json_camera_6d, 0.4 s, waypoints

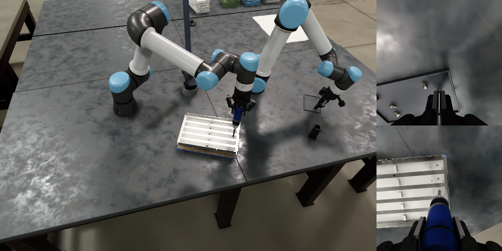R 240 -68 1202, -1 68 73, 96 21 -18, 38. L 773 -117 1503, -24 52 82, -54 63 -56, 2. Camera 1076, 0 -67 -74
{"right": {"position": [0.240, -0.068, 1.202], "rotation": [0.276, -0.703, 0.655, 0.961, 0.208, -0.181], "gripper": 0.038}, "left": {"position": [0.773, -0.117, 1.503], "rotation": [0.807, 0.577, -0.129, -0.538, 0.626, -0.564], "gripper": 0.002}}

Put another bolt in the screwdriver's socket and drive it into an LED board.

{"right": {"position": [0.240, -0.065, 1.206], "rotation": [0.276, -0.707, 0.651, 0.961, 0.210, -0.180], "gripper": 0.000}, "left": {"position": [0.772, -0.131, 1.488], "rotation": [0.806, 0.577, -0.129, -0.538, 0.625, -0.566], "gripper": 0.000}}
